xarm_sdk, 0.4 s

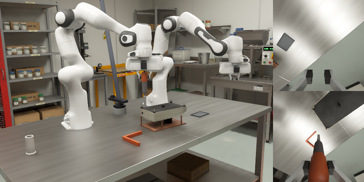R 447 -153 1089, 0 0 -100, 71 70 0, 34. L 599 535 1011, 0 0 -100, 71 71 0, 24. Camera 1542 -1150 1297, -75 64 -19, 65 76 -3
right.set_servo_cartesian([446.6, -153.0, 1089.3, -179.7, 0.1, 134.7])
right.set_gripper_position(363)
left.set_servo_cartesian([599.3, 535.4, 1010.5, -180.0, 0.2, 135.0])
left.set_gripper_position(251)

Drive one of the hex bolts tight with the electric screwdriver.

right.set_servo_cartesian([463.7, -97.6, 1089.9, -180.2, 0.2, 134.9])
right.set_gripper_position(2)
left.set_servo_cartesian([599.3, 535.5, 1010.5, -179.9, 0.2, 135.0])
